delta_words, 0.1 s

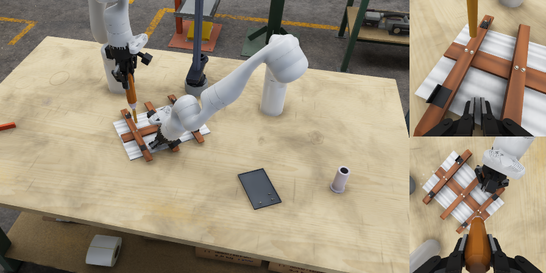R -252 751 1006, 1 100 0, -32 1 -95, 30. L -167 981 942, -41 82 41, 67 -4 74, 8. Camera 1014, 0 71 70, 100 0 0

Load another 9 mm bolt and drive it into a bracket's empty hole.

R left 2 down 9 near 1 tipaway 0 close 30 L right 2 down 4 near 1 tipaway 0 open 1
